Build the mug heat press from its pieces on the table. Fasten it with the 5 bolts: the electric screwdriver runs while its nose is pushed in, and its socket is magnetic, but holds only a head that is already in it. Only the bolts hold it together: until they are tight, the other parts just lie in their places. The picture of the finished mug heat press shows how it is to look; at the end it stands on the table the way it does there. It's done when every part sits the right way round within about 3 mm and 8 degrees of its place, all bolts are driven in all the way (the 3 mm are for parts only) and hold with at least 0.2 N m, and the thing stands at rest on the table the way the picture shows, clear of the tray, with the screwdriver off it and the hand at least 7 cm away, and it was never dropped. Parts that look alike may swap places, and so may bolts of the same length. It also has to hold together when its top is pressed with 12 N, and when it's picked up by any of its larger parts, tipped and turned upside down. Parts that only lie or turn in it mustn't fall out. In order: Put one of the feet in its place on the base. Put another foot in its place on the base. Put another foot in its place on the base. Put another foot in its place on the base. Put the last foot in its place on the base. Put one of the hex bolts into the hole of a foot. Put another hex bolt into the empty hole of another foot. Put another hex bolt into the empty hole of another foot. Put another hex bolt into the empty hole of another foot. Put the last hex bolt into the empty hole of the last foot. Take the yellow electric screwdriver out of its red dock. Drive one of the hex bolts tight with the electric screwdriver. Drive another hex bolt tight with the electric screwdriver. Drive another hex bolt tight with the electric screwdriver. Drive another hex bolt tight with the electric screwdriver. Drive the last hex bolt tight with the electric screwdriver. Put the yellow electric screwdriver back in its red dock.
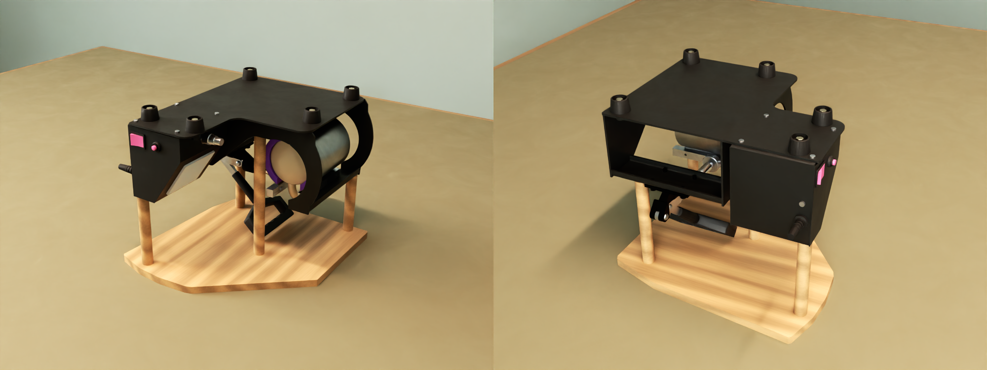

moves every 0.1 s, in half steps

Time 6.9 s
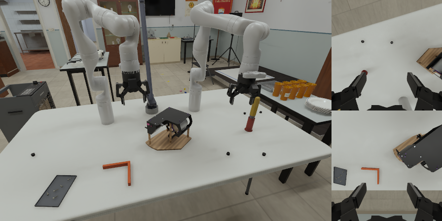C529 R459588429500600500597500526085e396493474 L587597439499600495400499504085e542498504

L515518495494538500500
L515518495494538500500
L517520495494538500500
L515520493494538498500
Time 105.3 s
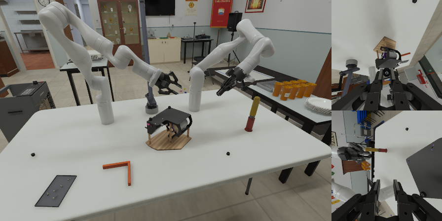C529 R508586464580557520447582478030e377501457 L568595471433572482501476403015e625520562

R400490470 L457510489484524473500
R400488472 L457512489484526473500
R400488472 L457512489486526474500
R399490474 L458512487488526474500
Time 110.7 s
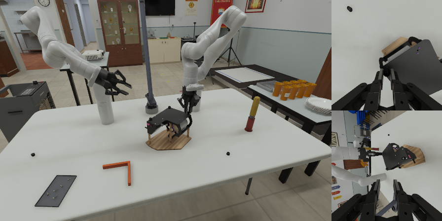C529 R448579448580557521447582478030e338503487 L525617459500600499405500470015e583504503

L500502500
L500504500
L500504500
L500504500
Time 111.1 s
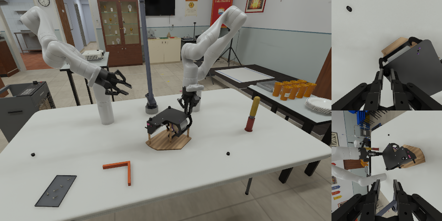C529 R448579448580557521447582478030e338503487 L525617459500600499405500470015e583505503

L500504500
L500506500
hold
hold
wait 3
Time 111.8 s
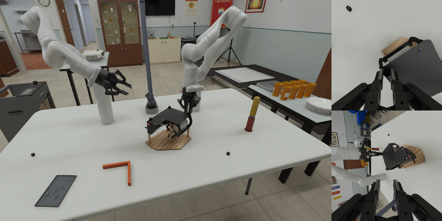C529 R448579448580557521447582478030e338503487 L525618459500600499405500470015e583505502

Le486490510
hold
hold
hold
hold
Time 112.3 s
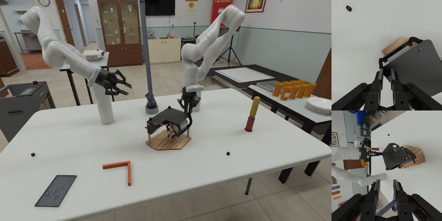C529 R448579448580557521447582478030e338503487 L525618459500600499405500470015e581503504

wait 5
L500500500
L500498500500500500515
hold
hold
hold
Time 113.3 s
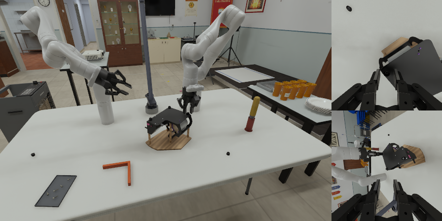C529 R448579448580557521447582478030e338503487 L525618459500600499405500470030e581503504

hold
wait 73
L500494500
L500486500
L500472500500498500500
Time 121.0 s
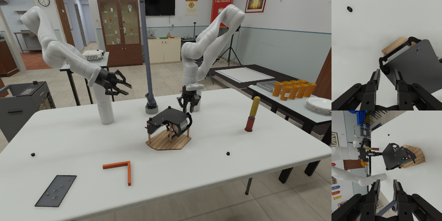C529 R448579448580557521447582478030e338503487 L525616459500600499405500470030e581503505

L503462499500496500500
L517466489500490500500
L535482474500480500500
L556508463502470501500
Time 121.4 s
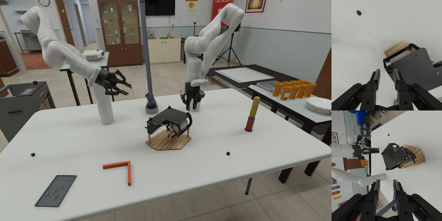C529 R448579448580557521447582478030e338503487 L530610456500600499408499460030e582501509

L564530458502464501500
L571548456502462501500
L571554451500462500500
L574558450498462499500
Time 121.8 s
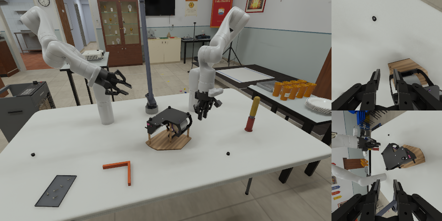C529 R448579448580557521447582478030e338503487 L545620446500600500423500436030e587505504

L571558451498462499500
L569558451500462500500
L569560451500462500500
L570562453499462497500
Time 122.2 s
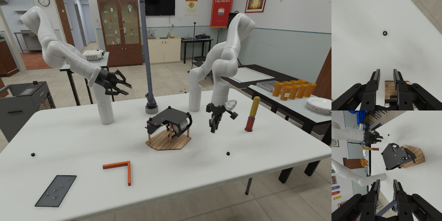C529 R448579448580557521447582478030e338503487 L560633436500600500444500417030e592513497

L572564454499462497500
L567562456500464500500
L564562459500466500500
L550556467498472499500
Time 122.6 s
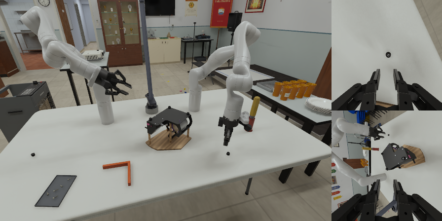C529 R448579448580557521447582478030e338503487 L574646427500600501467501406030e597522489

L537552475498478499500
L518540485498488499500
L506528496
L498512499
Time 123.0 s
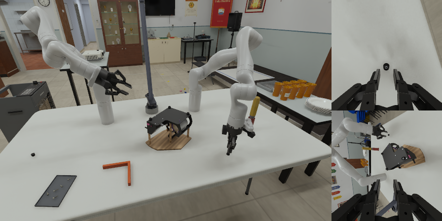C529 R448579448580557521447582478030e338503487 L577654424500600501474500403030e599527484

L499504502
hold
hold
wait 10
L500504500
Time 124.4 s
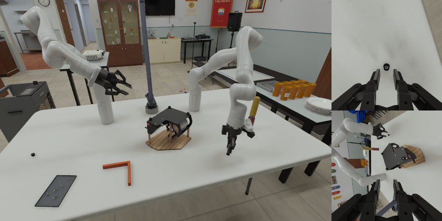C529 R448579448580557521447582478030e338503487 L577654424500600500474500403030e599527484

L500508500
L500514500
L500518500
L500520500
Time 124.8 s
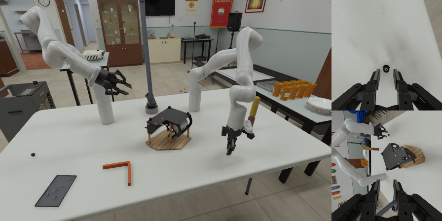C529 R448579448580557521447582478030e338503487 L577656424500600500474500403030e599528483

L499520502
L499514502
L500510500
L500504500499500497470
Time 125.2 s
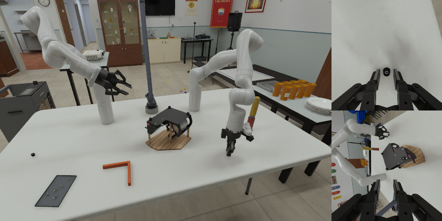C529 R448579448580557521447582478030e338503487 L577659424500600500474500403030e599530482

L500502500
L500500500500500500500
hold
hold
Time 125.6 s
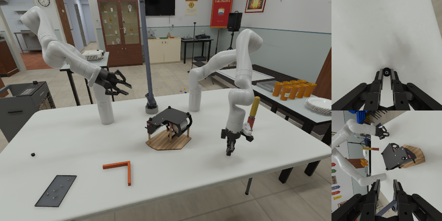C529 R448579448580557521447582478030e338503487 L577660424501600500474500403015e599530481

hold
hold
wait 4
Le482490498
hold
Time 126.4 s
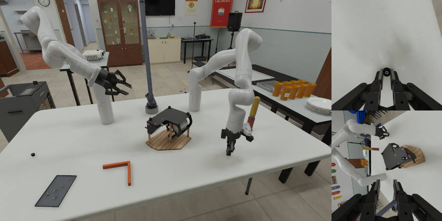C529 R448579448580557521447582478030e338503487 L577660424500600500474500403015e598529481

hold
hold
L500500500
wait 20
R505500498503500499500 L500496500
R514502497509498499500 L500488500
